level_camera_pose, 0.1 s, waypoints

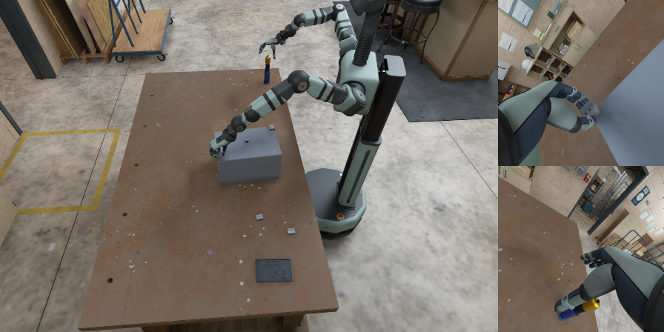R 114 972 1783, -20 97 -12, -88 -13 45, 81, tips 13 -10 103, 18 89 104, 3 89 105, -11 90 102. L -139 1032 994, 0 100 -2, 99 0 16, 22, tips 13 -20 105, 20 -54 106, 5 -55 105, -9 -36 49. Base. Camera 1251, 0 75 67, 100 0 0
R528743696480597488412487545081t500500500i500500500m500500500r500500500 L465758498500600498599500516022t500500500i500500500m500500500r500500500 B500500500

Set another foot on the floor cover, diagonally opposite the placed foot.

R528743696480597488412488545081 L465762498500600498598501517007t501491498i500504499m500504498
